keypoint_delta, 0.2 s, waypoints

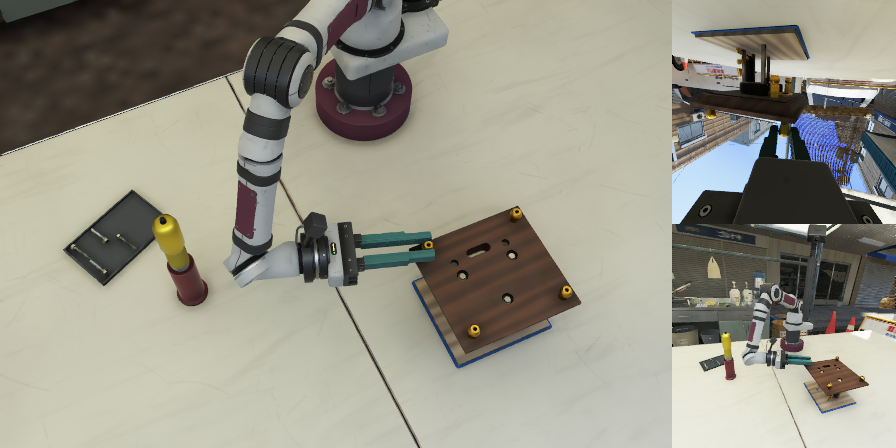R 122 876 459, 99 1 11, -11 -2 99, 16. Camera 1005, 0 87 49, 100 0 0

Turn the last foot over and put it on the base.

R500499500500501505501501496
